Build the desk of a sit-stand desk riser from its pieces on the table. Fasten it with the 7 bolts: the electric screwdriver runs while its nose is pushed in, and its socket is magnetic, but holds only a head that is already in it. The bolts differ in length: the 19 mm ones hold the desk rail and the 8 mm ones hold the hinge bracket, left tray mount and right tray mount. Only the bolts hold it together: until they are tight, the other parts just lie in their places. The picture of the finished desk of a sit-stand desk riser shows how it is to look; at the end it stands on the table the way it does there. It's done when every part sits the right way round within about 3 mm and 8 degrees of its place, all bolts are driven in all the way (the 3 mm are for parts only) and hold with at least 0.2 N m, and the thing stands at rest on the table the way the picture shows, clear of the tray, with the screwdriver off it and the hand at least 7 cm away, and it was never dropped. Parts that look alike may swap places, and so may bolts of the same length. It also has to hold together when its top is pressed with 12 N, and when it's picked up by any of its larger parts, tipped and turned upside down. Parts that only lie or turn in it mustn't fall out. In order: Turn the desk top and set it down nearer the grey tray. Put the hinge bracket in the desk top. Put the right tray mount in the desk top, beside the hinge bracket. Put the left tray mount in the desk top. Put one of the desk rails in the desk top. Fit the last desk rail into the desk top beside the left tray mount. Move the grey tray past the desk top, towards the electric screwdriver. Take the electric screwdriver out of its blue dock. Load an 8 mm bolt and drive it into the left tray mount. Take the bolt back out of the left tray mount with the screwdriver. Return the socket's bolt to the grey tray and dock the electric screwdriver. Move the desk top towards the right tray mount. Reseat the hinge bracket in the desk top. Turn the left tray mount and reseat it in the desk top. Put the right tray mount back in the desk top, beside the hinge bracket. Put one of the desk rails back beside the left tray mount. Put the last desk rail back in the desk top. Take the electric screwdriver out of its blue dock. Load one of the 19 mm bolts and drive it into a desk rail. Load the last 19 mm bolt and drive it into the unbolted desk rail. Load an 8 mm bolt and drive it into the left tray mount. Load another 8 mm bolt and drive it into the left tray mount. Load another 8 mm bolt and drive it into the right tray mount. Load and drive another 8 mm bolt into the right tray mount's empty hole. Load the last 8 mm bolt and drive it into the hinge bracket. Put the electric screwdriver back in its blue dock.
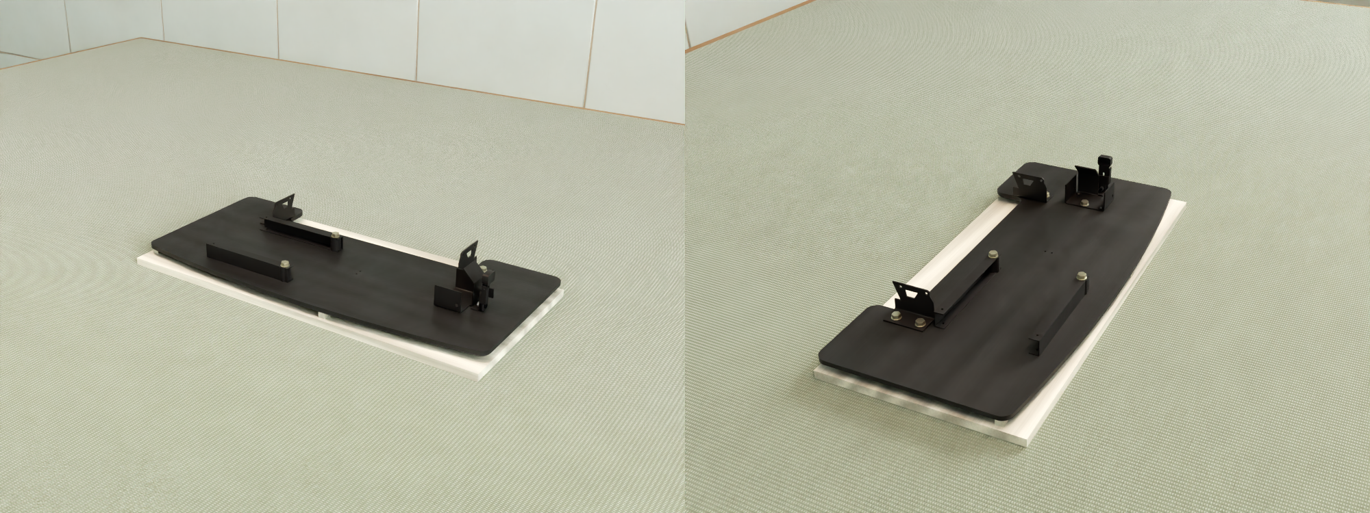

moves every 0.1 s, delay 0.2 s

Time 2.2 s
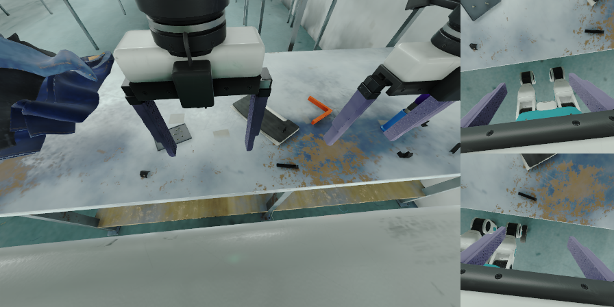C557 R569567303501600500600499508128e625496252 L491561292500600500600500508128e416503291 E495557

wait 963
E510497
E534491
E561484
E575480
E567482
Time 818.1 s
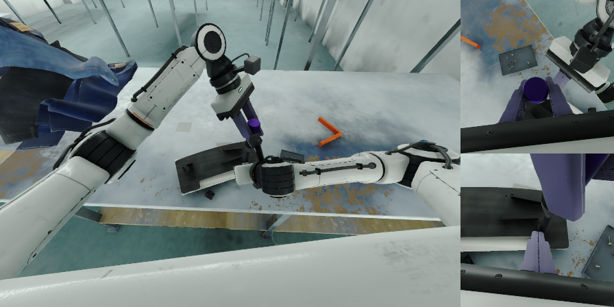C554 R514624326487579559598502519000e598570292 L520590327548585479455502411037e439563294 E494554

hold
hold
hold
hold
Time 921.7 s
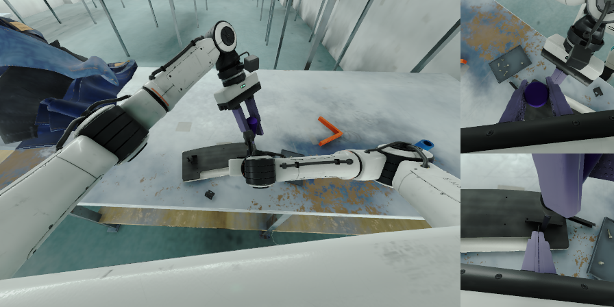C554 R515628331499582558600500502000e590573294 L519593332539585465431501427037e449551297 E494554

hold
hold
hold
hold
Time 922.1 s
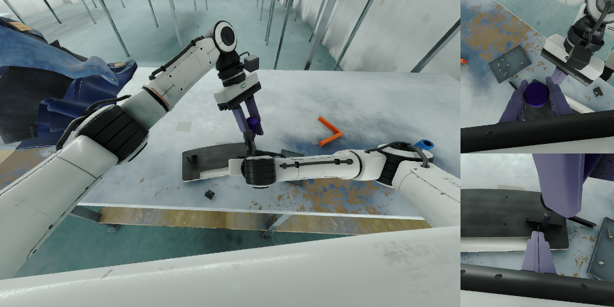C554 R514628331499582558600500502000e590573294 L520593332538585465431501427037e449551297 E494554

hold
hold
hold
hold
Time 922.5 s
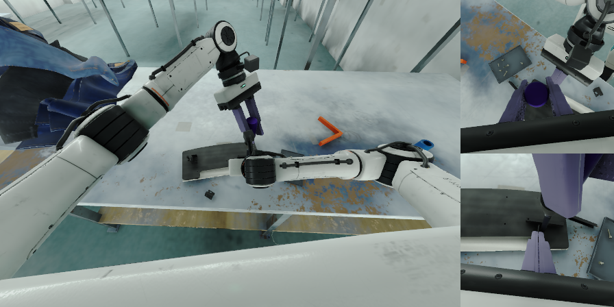C554 R514628331499582558600500502000e590573294 L519593332539585465431501427037e449551297 E494554

hold
hold
hold
hold
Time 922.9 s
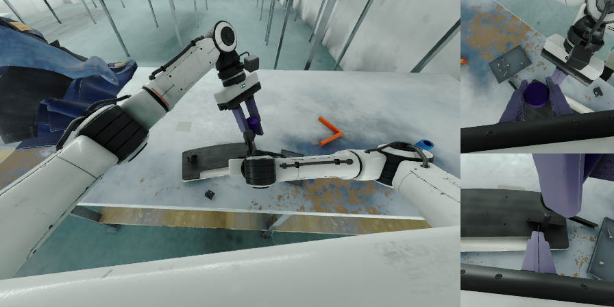C554 R514628331499581558600500502000e590573294 L520593332538585465431501427037e449551297 E494554

hold
hold
hold
hold
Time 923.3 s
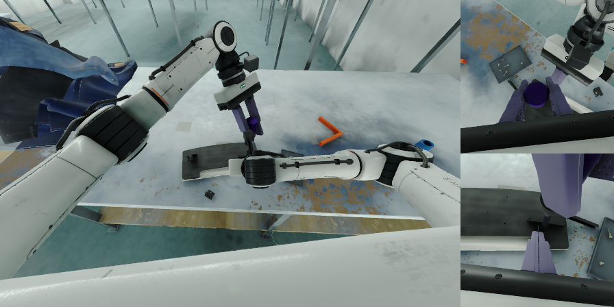C554 R514628331499581558600500502000e590573294 L520593332538585465431501427037e449551297 E494554

hold
hold
hold
hold
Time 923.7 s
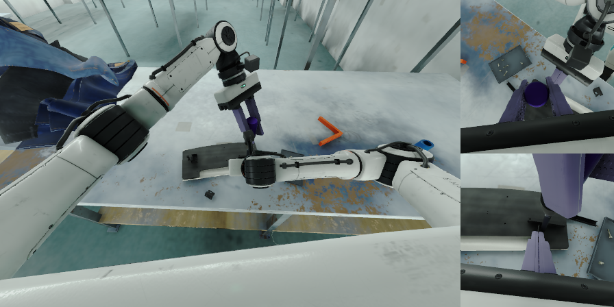C554 R514628331499581558600500502000e590573294 L520593332538585465431501427037e450551297 E494554

hold
hold
hold
hold
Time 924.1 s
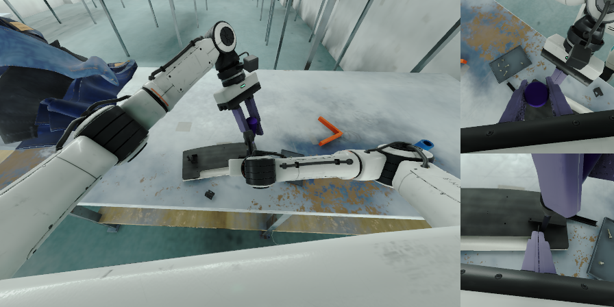C554 R515628331499581558600500502000e590573294 L519593332539585465431501427037e449551297 E494554

hold
hold
hold
hold
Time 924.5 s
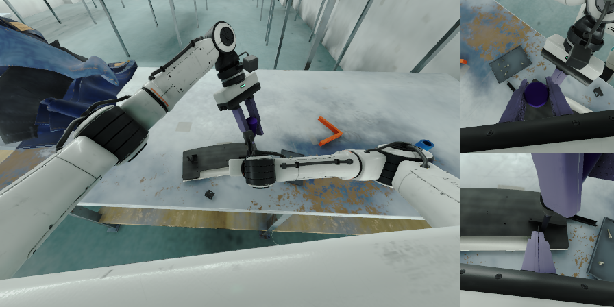C554 R515628331499581558600500502000e590573294 L520593332538585465431501427037e449551297 E494554

hold
hold
hold
hold
